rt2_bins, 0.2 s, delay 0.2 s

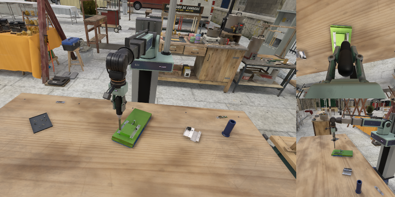R 701 -115 229, 0 0 -100, -27 -96 0, 32. Base. Camera 1270 -1 686, -82 3 -57, -1 100 8

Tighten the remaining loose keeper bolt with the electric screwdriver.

0 127 128 127 128 128 128 197 128 128 128
